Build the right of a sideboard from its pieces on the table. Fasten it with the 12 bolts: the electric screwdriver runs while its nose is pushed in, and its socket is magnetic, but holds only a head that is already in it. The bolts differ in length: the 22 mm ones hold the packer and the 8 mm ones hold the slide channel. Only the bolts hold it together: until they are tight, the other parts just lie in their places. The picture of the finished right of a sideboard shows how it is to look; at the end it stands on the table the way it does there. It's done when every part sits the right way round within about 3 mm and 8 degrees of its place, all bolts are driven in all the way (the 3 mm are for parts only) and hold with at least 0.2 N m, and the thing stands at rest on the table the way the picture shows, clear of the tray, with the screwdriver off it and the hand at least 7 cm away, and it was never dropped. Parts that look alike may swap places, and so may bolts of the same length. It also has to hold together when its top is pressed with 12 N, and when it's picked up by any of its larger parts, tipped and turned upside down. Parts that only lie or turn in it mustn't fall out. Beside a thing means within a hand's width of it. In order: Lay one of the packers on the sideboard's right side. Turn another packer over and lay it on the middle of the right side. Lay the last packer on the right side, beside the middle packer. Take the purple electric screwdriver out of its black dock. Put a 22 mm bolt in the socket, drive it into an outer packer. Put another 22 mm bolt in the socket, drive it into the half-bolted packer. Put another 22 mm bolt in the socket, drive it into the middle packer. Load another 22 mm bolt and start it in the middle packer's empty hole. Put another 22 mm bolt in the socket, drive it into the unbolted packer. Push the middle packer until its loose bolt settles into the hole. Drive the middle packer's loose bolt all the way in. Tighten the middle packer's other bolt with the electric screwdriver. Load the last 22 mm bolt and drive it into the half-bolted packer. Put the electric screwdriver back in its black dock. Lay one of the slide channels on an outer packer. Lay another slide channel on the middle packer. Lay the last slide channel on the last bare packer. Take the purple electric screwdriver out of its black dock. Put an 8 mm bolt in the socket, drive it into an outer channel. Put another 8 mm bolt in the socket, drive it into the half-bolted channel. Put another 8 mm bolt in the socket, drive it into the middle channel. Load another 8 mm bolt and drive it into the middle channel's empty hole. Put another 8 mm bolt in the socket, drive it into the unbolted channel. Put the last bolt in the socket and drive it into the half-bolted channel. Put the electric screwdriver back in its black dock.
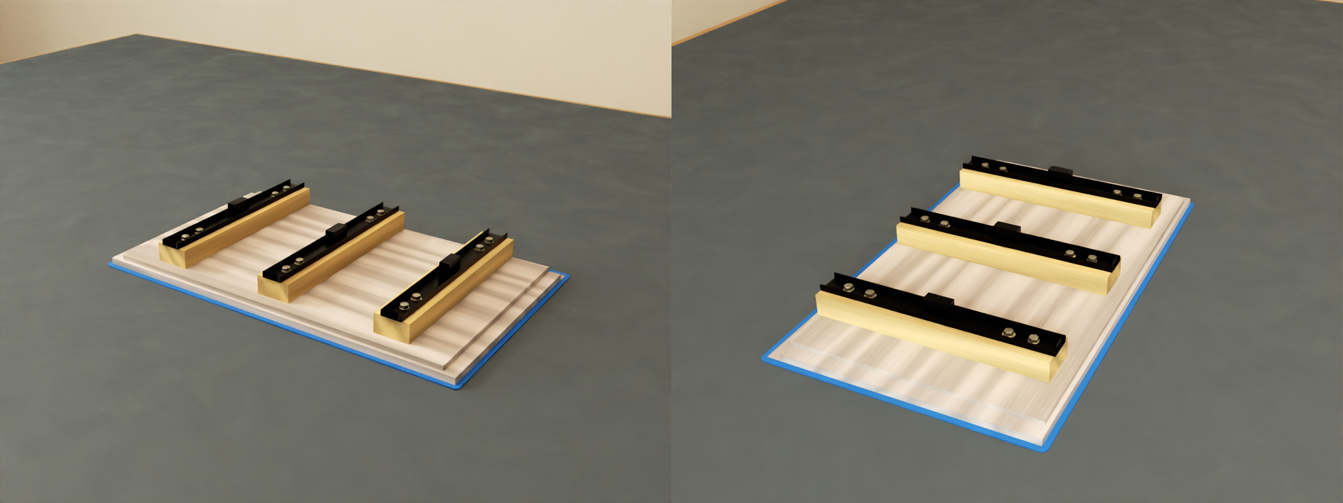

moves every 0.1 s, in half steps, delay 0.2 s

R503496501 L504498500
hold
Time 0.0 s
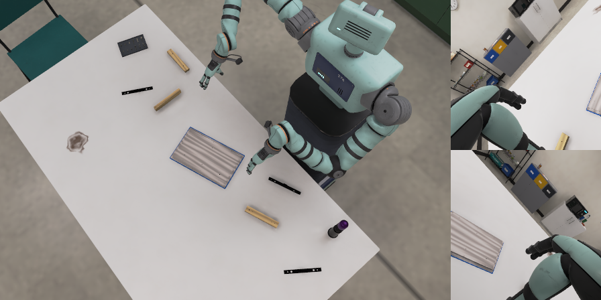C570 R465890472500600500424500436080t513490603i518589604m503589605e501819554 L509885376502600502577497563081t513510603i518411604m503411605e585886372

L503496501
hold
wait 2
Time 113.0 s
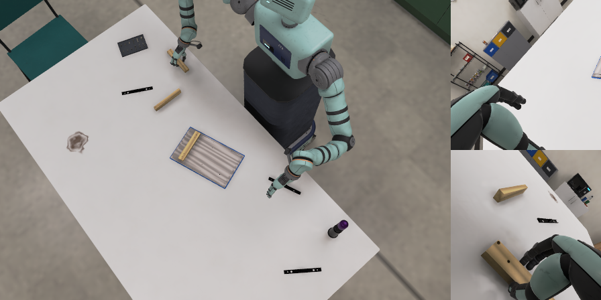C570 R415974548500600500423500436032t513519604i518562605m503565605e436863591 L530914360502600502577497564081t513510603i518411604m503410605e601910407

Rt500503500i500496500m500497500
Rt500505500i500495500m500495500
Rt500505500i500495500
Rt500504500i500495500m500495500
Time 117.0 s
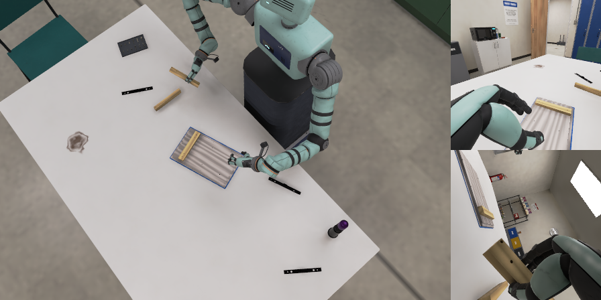C570 R432952506440566455497441419023t512520604i518556605m503557605e435878584 L486918401483569571597500524026t514472603i517439606m504428605e573920414

R534482419482464549500 L429510565536518519500t499518502i500491500m500500501
R534482419484464548500e490534434 L432510566534518520500t500505500i500499500m500503500
R537482419484464548500 L444508555528516516500t500508500i500494500m500495500
R539482418484464548500 L460504539519510512500i500495500m500495500e465494511
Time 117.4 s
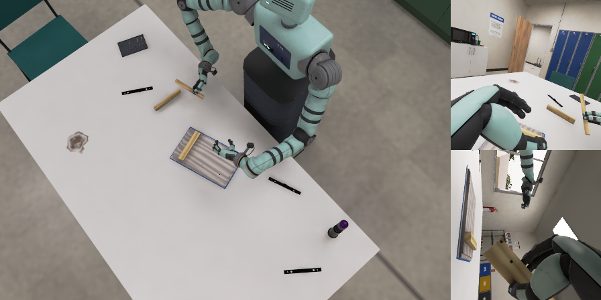C570 R438949489436538433536438431023t512521604i518556605m503557605e434886575 L472920414486547587599508511044t513488605i518432606m504432606e562922420

R537480419484466548500 L480500521508504507500
R535478420484466548500e492504417
R534478419483464547500 L503498501500500500500
R536478418484464548500m501496498
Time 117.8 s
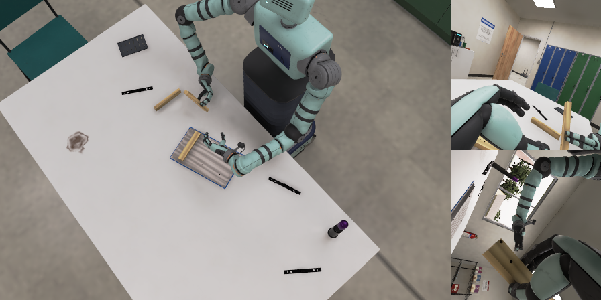C570 R447943468452501412578454457023t512521604i518556605m503557605e431891554 L464920422489535593599514506055t513494605i518427606m503427606e553921424

R532476418485466547500
R528476420485466547500 L503496501
R529478417484466548500t501512498
R530482419485466547500
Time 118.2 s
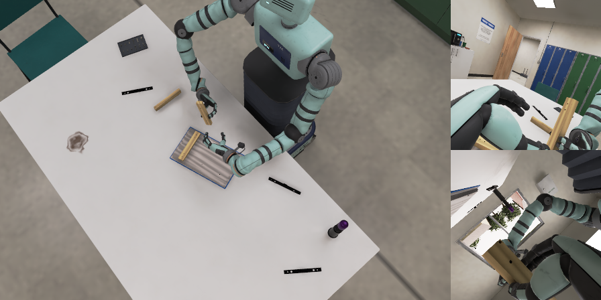C570 R455938449482476405598484486023t512521604i518556605m504557605e432889534 L464920422489535593599514506055t513494605i518427606m503427606e553921424

R526484432488472539500m500496499
R520486450491480528500
R510490473497490515500
R503494494500498504500
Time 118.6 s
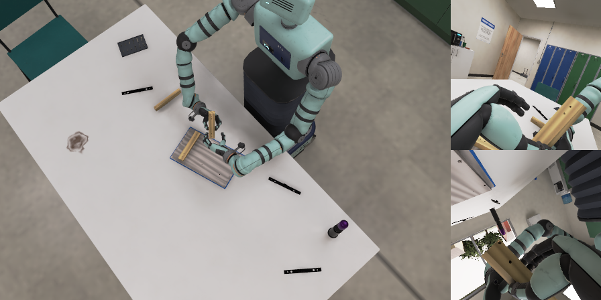C570 R461935433512465407599513508023t512521604i518556605m504557605e436886518 L464920421489535593599514506055t513494605i518427606m503427606e553921424

hold
R502496503
hold
Rt502512497
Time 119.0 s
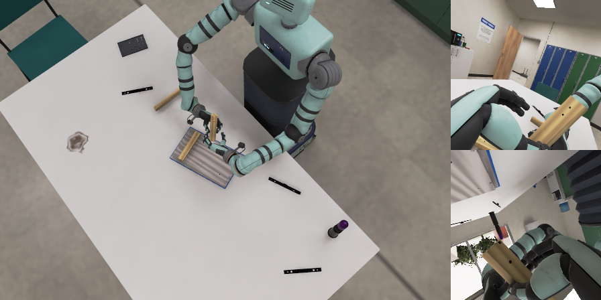C570 R462934432514465407598515509023t512521605i518556605m504557605e437886517 L464920421489535593599514506055t513494605i518427606m503427606e553921424

hold
hold
Rt501512497
hold
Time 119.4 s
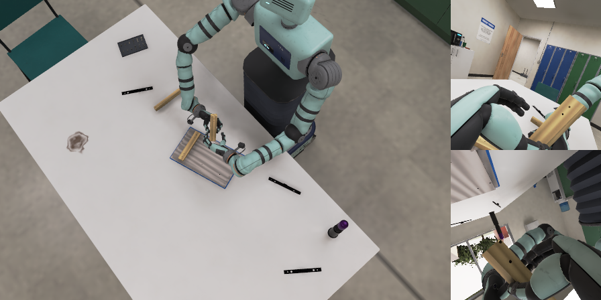C570 R462934432513465407598515509023t513521604i518556605m504557605e437886517 L464920421489535593599514506055t513494605i518427606m503427606e553921424

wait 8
Rt500512497
hold
L500500509t500498500i500503500m500504500
L495508532501498502500t500497500i500504500e513510507
L493512552502496503500i500504500m500505500e524514510
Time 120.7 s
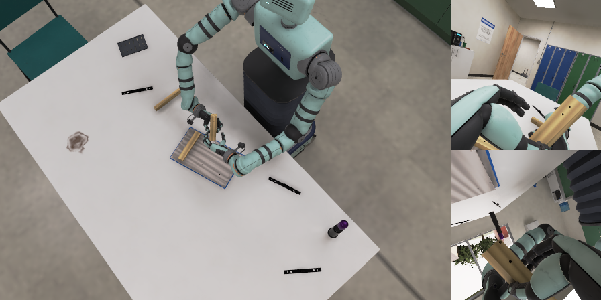C570 R462934432513465407598515509023t513521604i518556605m504557605e437886517 L464921422489535593599514506054t513494605i518427606m503427606e553921424

L495512551i500504500m500504500e518512508
L495508540t500497500i500503500e511506503
L497502520
Rt501512497 L500498504
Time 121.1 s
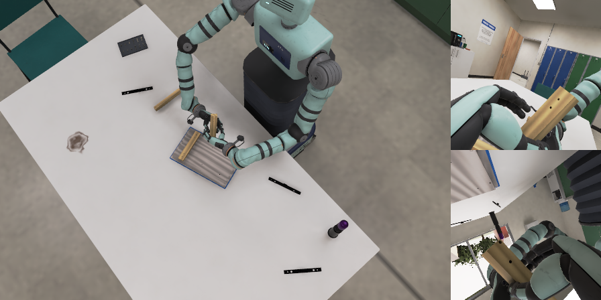C570 R462934432513465407598515509023t513521604i518556605m504557605e436886517 L462924432487534593598515508046t513491605i518432606m504433606e558924425

Lt500500499i500502500
Lt500496499i500505499m500503499
Lt500494499i500506499m500504499
Lt500494499m500505499
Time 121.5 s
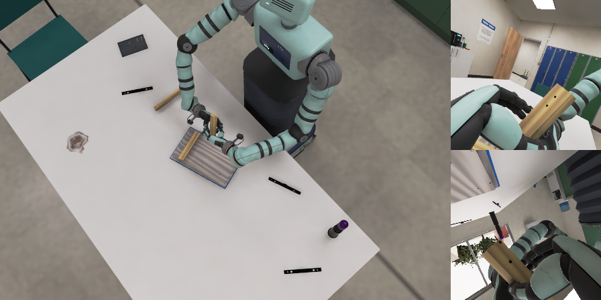C570 R462934432513465407598515509023t513521604i518556605m504557605e436886517 L462924432487534593598515508042t513489604i518435605m504434606e558924425

Lt500495500i500504500m500504500
Lt500496500i500503500m500504500
Lt500496500i500504500m500503500
Lt500496500i500503500m500503500
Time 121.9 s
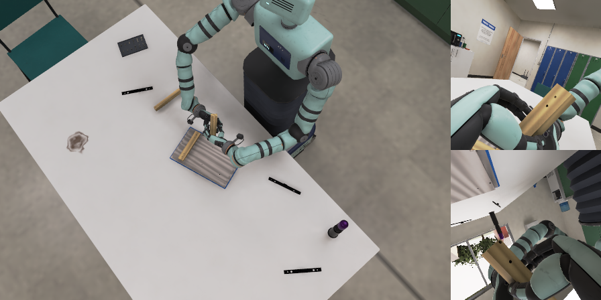C570 R462934432513465407598515509023t513521604i518556605m504557605e436886517 L462924433487534593598515508031t513483604i518440605m504439605e558924425

Lt500496500i500503500m500503500
Li500504500m500503500
Lt500496499m500503499
Lt500495499i500505499m500504499
Lt500494499
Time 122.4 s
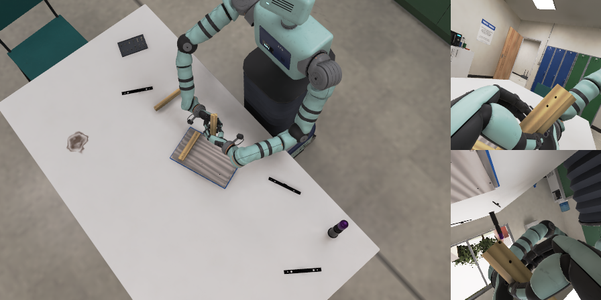C570 R462934432513465407598515509023t513521604i518556605m504557605e436886517 L462924433487534593598515508025t513480604i518443605m504443605e558924425

Lm500503500
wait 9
Lt501494499
hold
hold
R501498502t501506498i500496499m500498499
R500498504t500499500i500499500m500499500
R499500514i500501500m500501500
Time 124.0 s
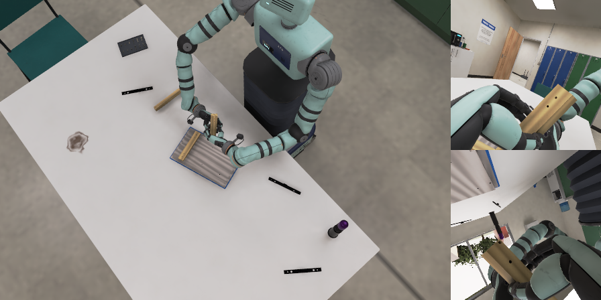C570 R462934432513465407598515509023t513521604i518556605m504557605e436886517 L462924432487534593598515508025t513480604i518444605m504443605e558924425

R498506529t500499500i500502500m500502500e496500509
R493512545502502495500t500498500i500502500m500502500
R486514561505508488500t500497500i500503500m500503500
R483510560511516478500t500492500i500509500m500508500 L501500502496500500500
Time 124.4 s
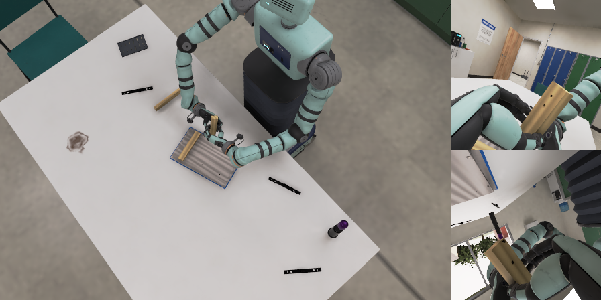C570 R461936437513465407599514508027t513519604i518558605m504559605e435886520 L462924433487534593598516508025t513480604i518444605m504443606e558924426

R480500546516524468500t500489500i500512500m500512500 L500504500491502500500
R478492533520530461500 L494516494479508503500
R476488527522532458500 L488532486461516504500
R476484523523532455500 L485544481447520504500
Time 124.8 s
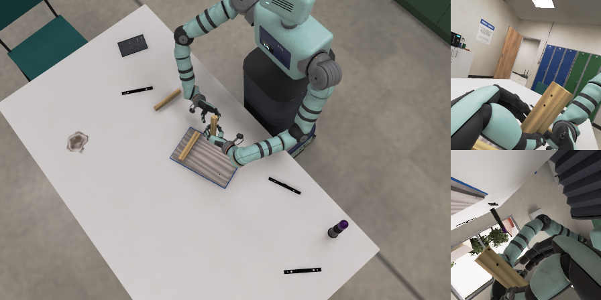C570 R456938448492475404600494493045t512510605i518568606m504568605e431886533 L461925432489539591599516505024t513481604i518444605m504444605e556923424

R473484522522534453500e489486545 L482548480444520506500
R473484522523534455500 L483548482446520505500
R475484521523532455500 L485548486445520504500
R475484521521532456500 L485548486443520505500
